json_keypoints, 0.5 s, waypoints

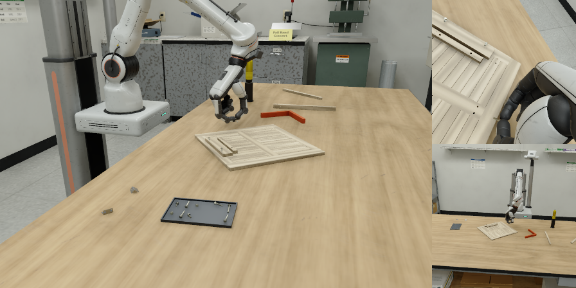R 559 -83 799, 30 9 -95, -76 -58 -29, 0, tips 25 55 154, 26 76 156, 9 62 97, -14 58 86, -30 57 78. Base. Camera 859 -1297 1167, -28 90 -34, 96 29 -1
{"arm": {"points": [522.5, -93.5, 912.9, 566.2, -77.4, 801.8, 551.0, -89.1, 796.0], "thumb": [24.7, 55.2, 154.5], "index": [26.3, 76.5, 156.4], "middle": [9.3, 61.6, 97.1], "ring": [-13.9, 58.1, 86.3], "little": [-30.3, 57.3, 78.1]}, "base": [0.0, 0.0, 0.000]}

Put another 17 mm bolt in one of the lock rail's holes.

{"arm": {"points": [526.4, -137.7, 914.4, 579.1, -118.9, 807.8, 561.4, -124.0, 800.0], "thumb": [24.8, 56.3, 153.5], "index": [26.5, 74.8, 155.6], "middle": [9.2, 61.7, 97.8], "ring": [-14.0, 58.3, 85.9], "little": [-30.2, 57.1, 78.5]}}
